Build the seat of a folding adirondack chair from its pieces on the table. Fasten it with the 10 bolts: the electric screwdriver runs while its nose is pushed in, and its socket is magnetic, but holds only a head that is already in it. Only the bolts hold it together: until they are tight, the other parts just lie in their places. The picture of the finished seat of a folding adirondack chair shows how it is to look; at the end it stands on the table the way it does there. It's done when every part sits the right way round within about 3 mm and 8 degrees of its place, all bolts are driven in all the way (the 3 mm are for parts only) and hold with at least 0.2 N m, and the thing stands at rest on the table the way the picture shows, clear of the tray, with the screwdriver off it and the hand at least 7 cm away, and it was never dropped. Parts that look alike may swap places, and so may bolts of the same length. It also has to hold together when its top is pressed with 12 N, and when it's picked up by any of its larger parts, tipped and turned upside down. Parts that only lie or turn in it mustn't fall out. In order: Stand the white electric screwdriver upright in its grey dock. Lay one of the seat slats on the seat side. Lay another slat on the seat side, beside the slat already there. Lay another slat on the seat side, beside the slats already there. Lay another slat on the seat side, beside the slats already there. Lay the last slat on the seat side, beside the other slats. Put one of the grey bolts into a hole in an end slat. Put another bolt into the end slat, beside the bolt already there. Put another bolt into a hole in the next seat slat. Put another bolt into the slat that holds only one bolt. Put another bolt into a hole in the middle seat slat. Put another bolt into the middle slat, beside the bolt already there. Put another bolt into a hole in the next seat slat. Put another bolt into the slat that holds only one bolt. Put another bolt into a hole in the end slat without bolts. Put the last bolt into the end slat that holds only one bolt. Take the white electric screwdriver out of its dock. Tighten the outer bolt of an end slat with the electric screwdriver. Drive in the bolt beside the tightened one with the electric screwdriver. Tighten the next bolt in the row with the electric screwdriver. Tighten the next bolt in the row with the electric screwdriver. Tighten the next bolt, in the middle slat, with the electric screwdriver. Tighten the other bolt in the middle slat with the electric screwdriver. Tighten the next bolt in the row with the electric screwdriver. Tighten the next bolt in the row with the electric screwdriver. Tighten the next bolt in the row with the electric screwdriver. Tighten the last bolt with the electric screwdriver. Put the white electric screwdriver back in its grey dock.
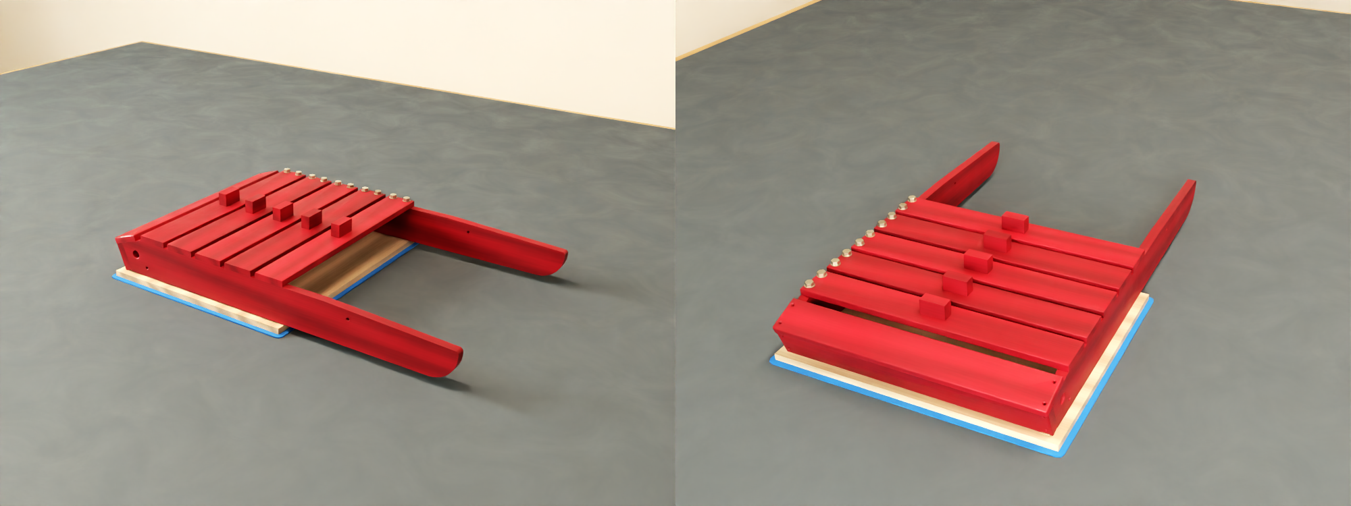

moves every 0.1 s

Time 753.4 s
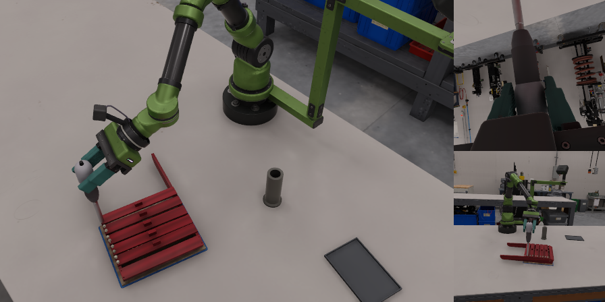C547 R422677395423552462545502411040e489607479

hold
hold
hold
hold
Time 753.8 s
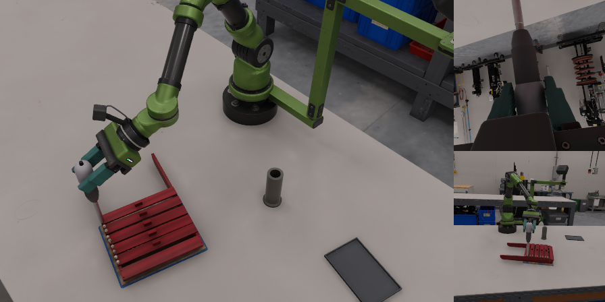C547 R422677395423552462545502411040e489607479

hold
hold
hold
R500505501
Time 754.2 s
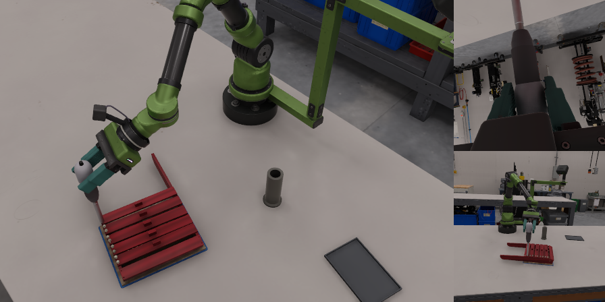C547 R422677395423552462545502411040e489607479

hold
hold
R500505500
hold
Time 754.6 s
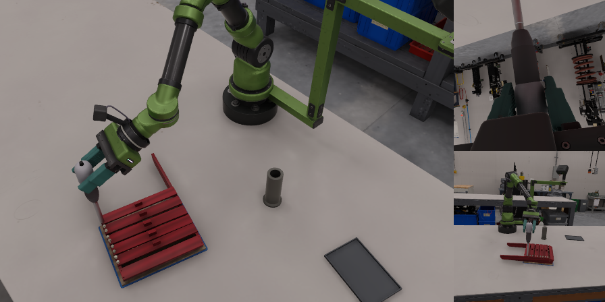C547 R422677395423552462545502411040e489607479

hold
hold
R500505501
hold
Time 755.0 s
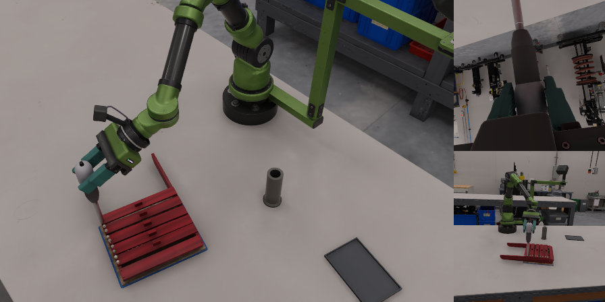C547 R422677395423551462545502411040e489607479

R500505500
hold
hold
R500505501
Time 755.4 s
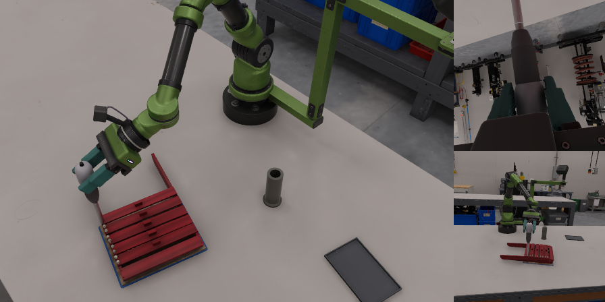C547 R422677395423552462545502411040e489607479

hold
R500505501
R500505501
hold
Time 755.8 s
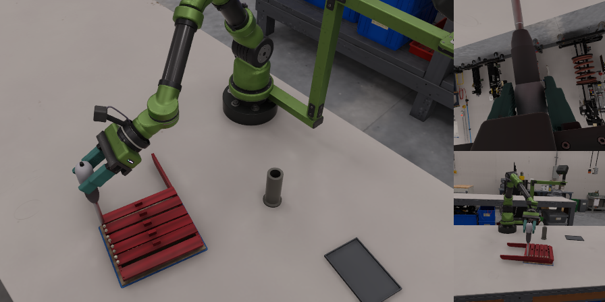C547 R422678395423552462545502411040e489607479

hold
R500505502
hold
R500504501
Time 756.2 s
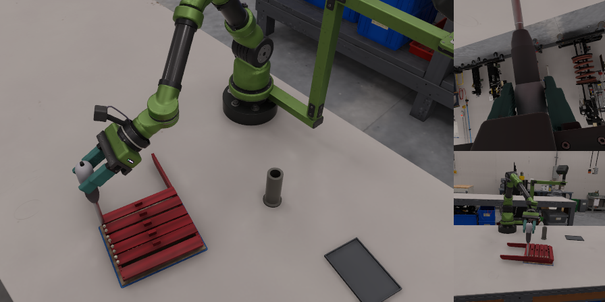C547 R422678395423551462546501411040e489607479

hold
hold
hold
hold
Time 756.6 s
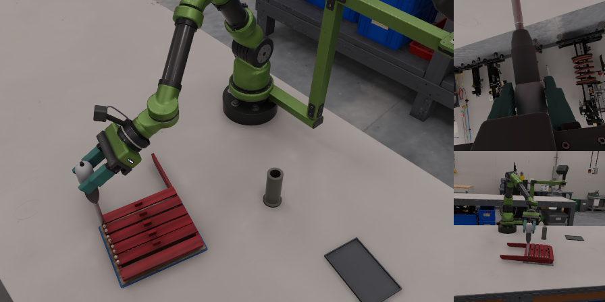C547 R422678395423551462545501411040e489607479

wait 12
R500503501501498499500
R500501500501495499500
R500494501501498499500
R499486502501503500500
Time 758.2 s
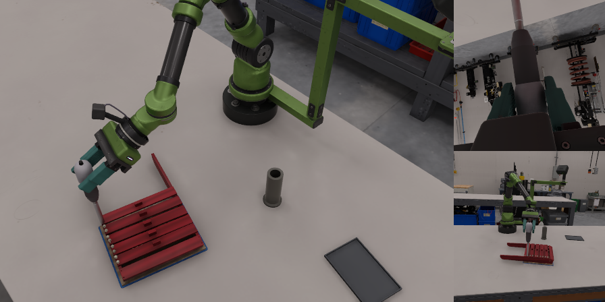C547 R422677395425552459548501413040e489606480

R499484502501504500500
R500491501
hold
hold
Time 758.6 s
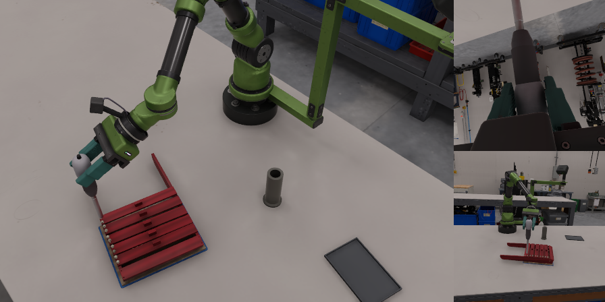C547 R422673396424553462545502411040e490606481

hold
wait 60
R502500495
R507502487
R508504485
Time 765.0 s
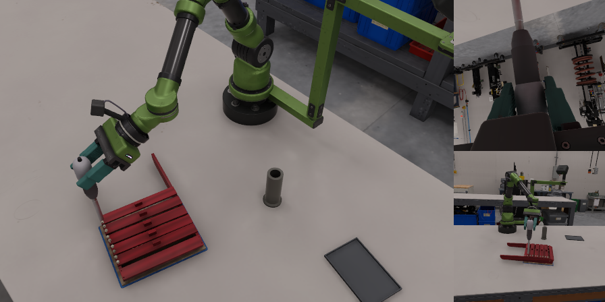C547 R423673393424553462545502411040e490606479

R504504491
R500503498
R499502500
R500502501
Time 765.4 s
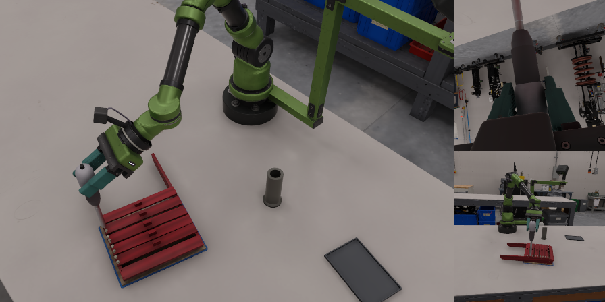C547 R424675391424553462545502411040e489608477

R500502501
hold
hold
R500502500500496500500
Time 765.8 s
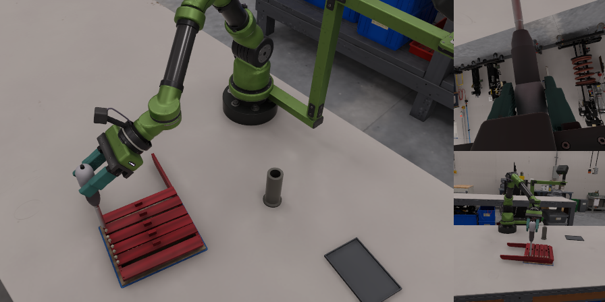C547 R424675391424552462545502411040e489608477

R500502499500489500500
hold
R498501500500504500500
R498501501500515500500
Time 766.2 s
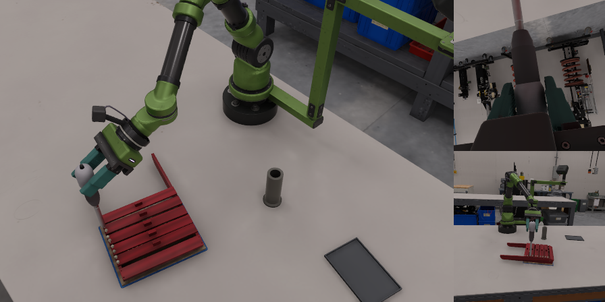C547 R424675391426552457551502414040e489607479

R498501502500519500500
R500502501
R501502500500495500500
R501503500500489500500
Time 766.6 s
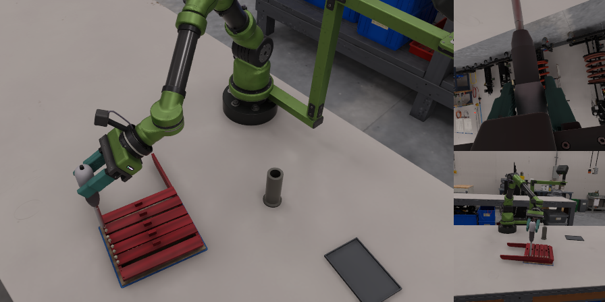C547 R424675391421552467540502408040e490608475

R500505501500493499500
R500506501
R500506501
R501506501
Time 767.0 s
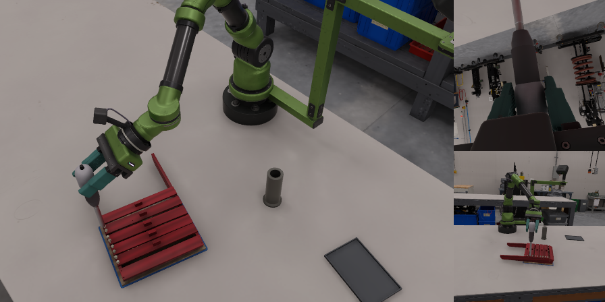C547 R424676391423552462545502411040e489608477

R501507500
hold
hold
R500506500
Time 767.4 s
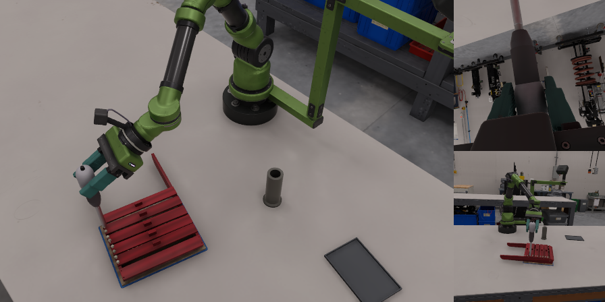C547 R424676391424552462545501411040e489608477

hold
hold
hold
hold
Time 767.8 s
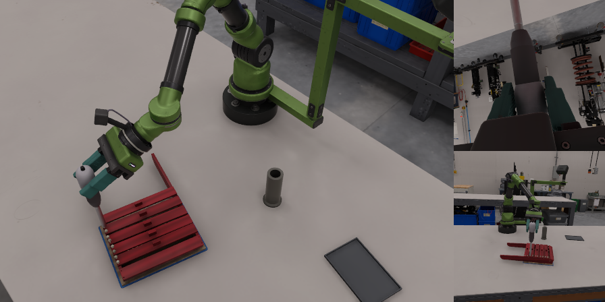C547 R424676391424552462545501411040e489608477

R499506501
hold
R500506500
R499507500500500500500
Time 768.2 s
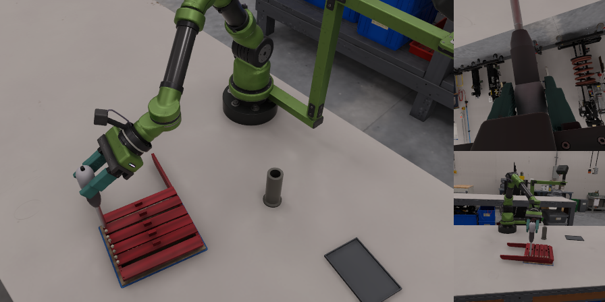C547 R424676391424552462545501411040e489608477

hold
hold
hold
hold
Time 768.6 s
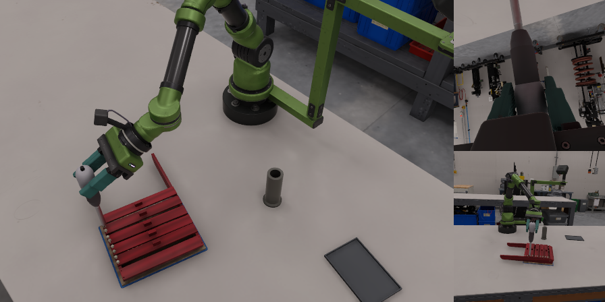C547 R424676391424553462545502411040e489608477

hold
R498508501
R500508501
hold
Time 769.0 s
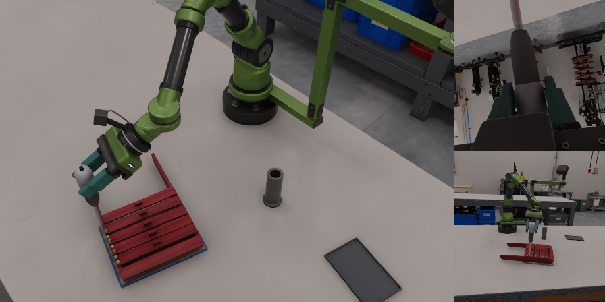C547 R424676391423552463545503411039e489608477

R501508499
hold
hold
hold
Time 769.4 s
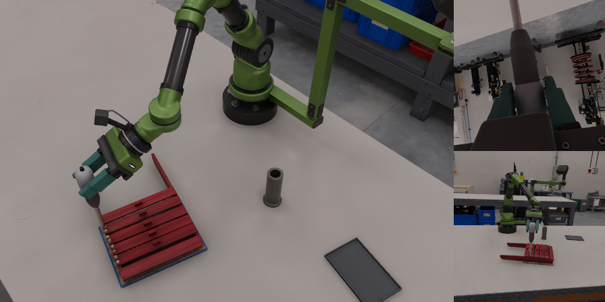C547 R424676391423551462545502411040e489608477

R501509501
hold
R497509502
hold
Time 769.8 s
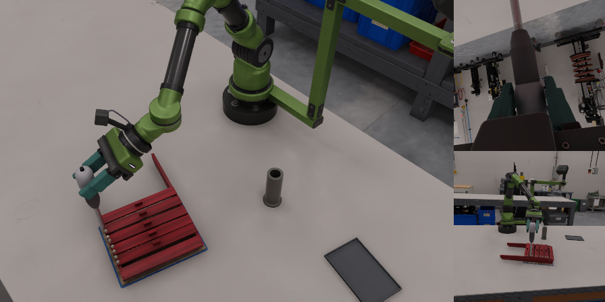C547 R424676391423550461545501411039e489608477

R501510502
hold
hold
hold
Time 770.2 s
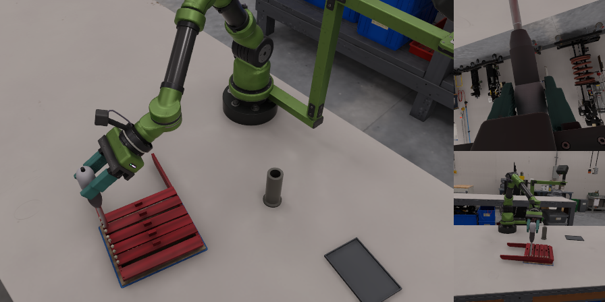C547 R424676390424552461546500411039e489608477

R497510503
hold
hold
hold
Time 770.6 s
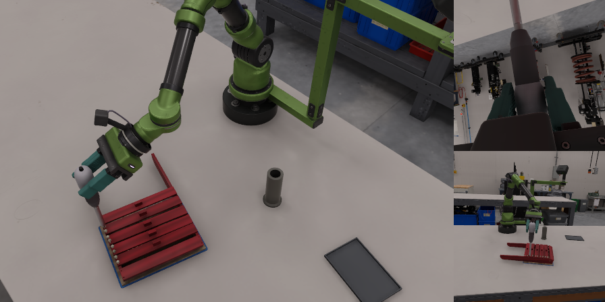C547 R424676391423551462545502411039e489608476

hold
hold
hold
hold
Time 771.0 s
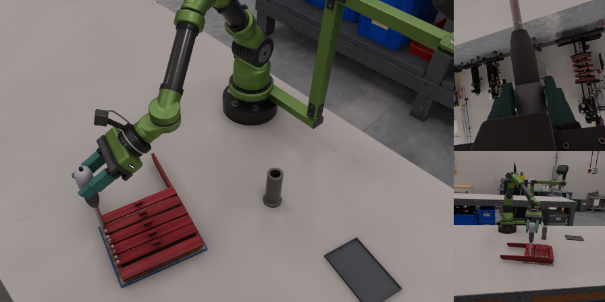C547 R424676391423551462545501411039e489608476

hold
R499510502
hold
hold
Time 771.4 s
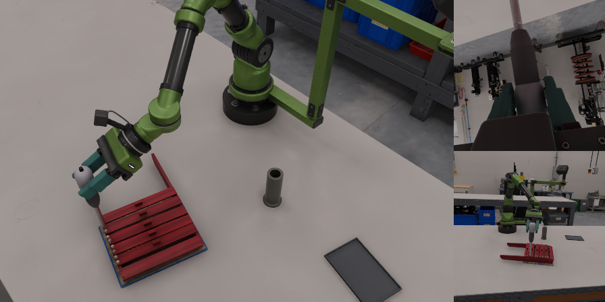C547 R424676391423551462545501411039e489608476

hold
hold
hold
hold
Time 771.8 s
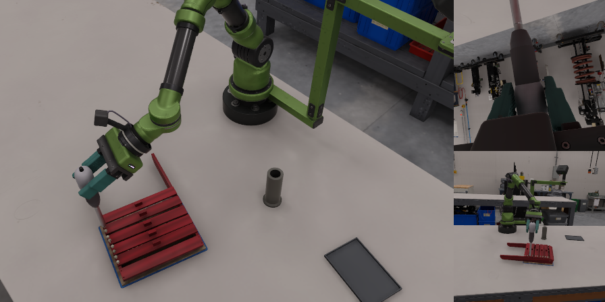C547 R424676391423552462546501411039e489608476

hold
hold
hold
R501509501
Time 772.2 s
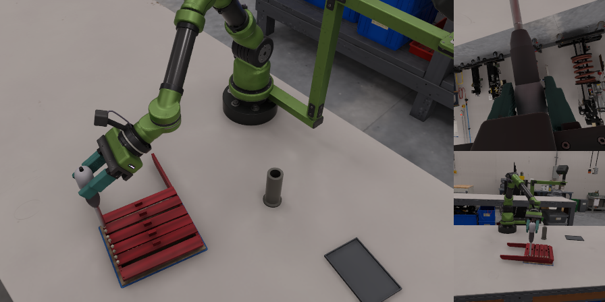C547 R424676391423552462546501411039e489608476

R499506502
R499502503
R501500502
R501499501501498499500
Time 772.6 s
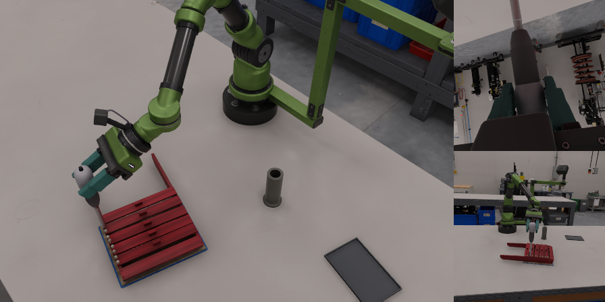C547 R424676391423551462545501411039e489608477

R501499501501492499500
R501499501501489499500
R500499502501499499500
R499499502502511500500
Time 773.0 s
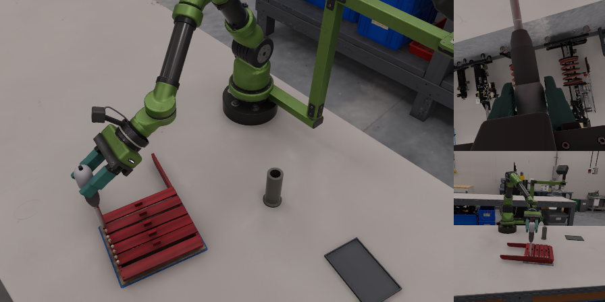C547 R424676391427552455552500415039e489607479

R498499502502517500500
R498499502501515500500
R500499500501502500500
R502499498501488500500e496495513
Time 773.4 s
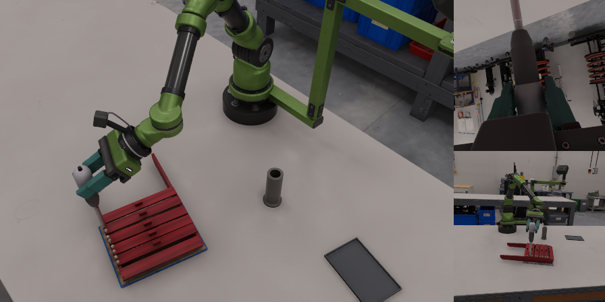C547 R423676391421552469538502407039e490609474

R503499498500482500500
R503499500500485500500
R502499502501498500500
R501499503501510500500
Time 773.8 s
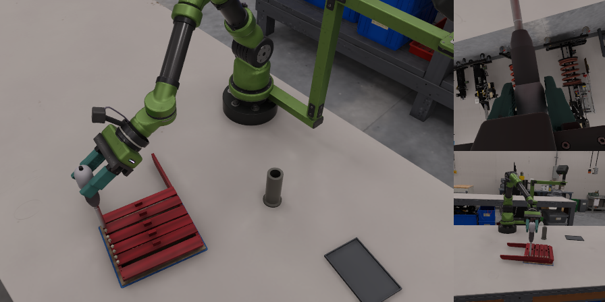C547 R424676391427552455553501415039e489607479

R501498502501510499500
R501499501501504499500
R501501501
R501504501
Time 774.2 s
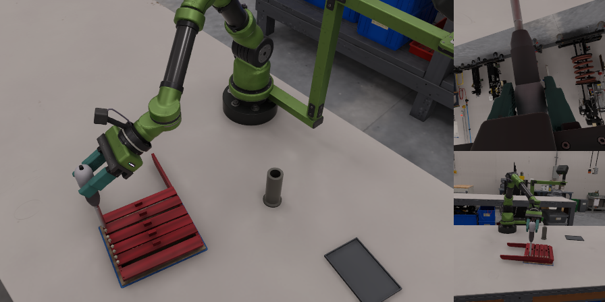C547 R424676391423551462545501411039e489608477

R501505500
R502504500
hold
R502505501
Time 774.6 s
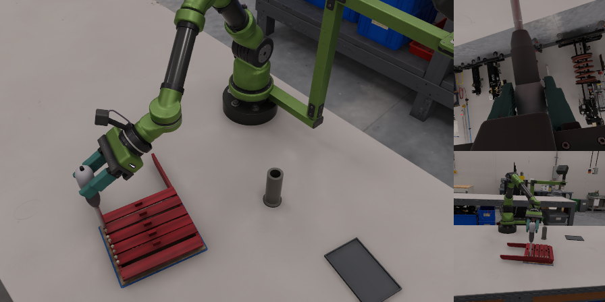C547 R424676391423551462545502411039e489608477

R501505501
R501505501
hold
R501505501
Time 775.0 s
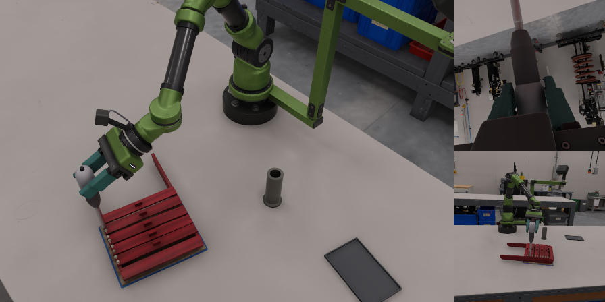C547 R424676391423551462545501411039e489608477

hold
hold
R501505501
hold
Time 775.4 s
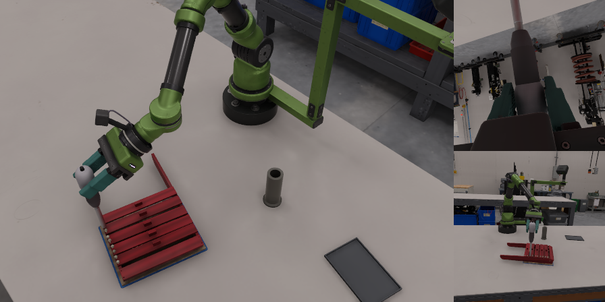C547 R424676391423551462545501411039e489608477

hold
R501505501
hold
hold
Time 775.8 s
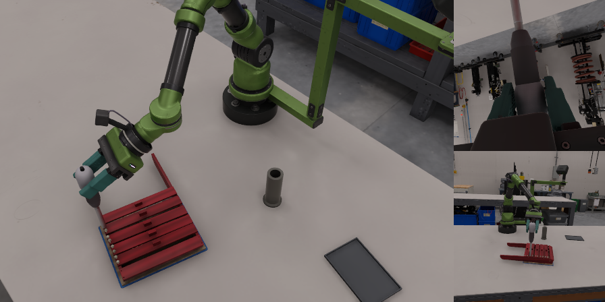C547 R424677391423551462545501411039e489608477

R500505501
hold
hold
R501505501
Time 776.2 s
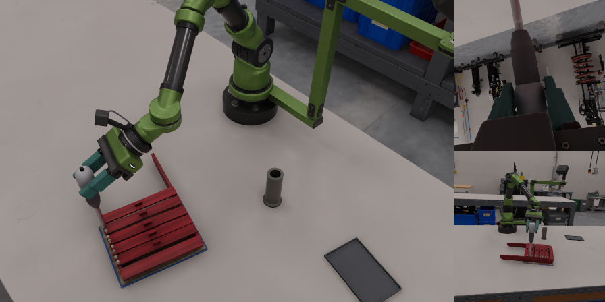C547 R424677391423551462545501411039e489608477

hold
R500506501
hold
hold
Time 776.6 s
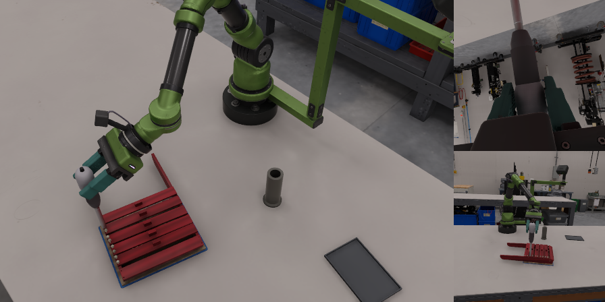C547 R424677391423551462545501411039e489608477

R501504501
hold
R501505501
R500506501
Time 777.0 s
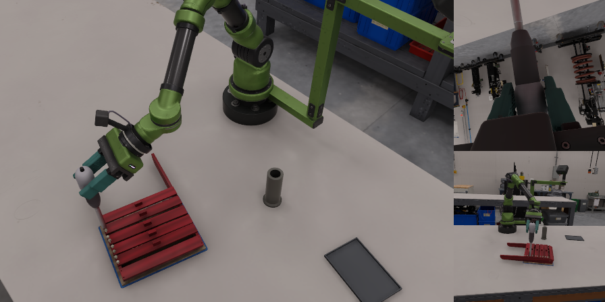C547 R424677391423551462545501411039e489608477

hold
hold
hold
R501505500
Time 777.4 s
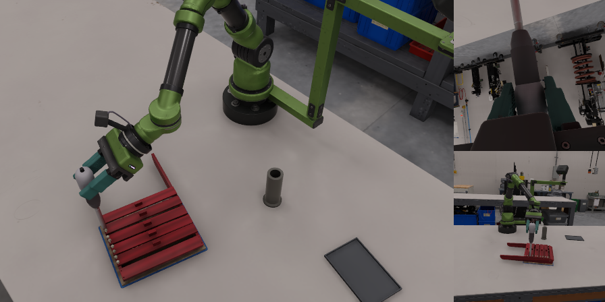C547 R424677391423551462545501411039e489608477

hold
R501505501
hold
R501506501
